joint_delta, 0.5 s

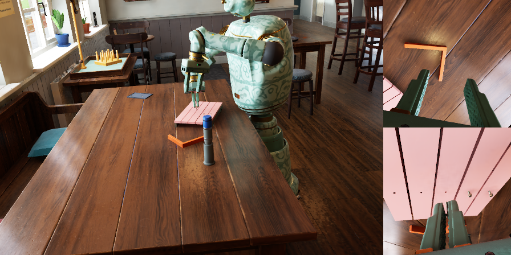R joints 57 31 -69 124 77 -84 31, 399 10 82, 15 56 -82, -96 27 1, 6. L joints 115 63 -89 108 128 -112 2, 514 321 271, 21 0 -98, 96 17 21, 47. Torso joints 260. Base. Camera 937 1638 683, -27 -88 -39, -95 32 -6

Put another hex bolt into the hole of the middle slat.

R481478485476449512482494 B500500500
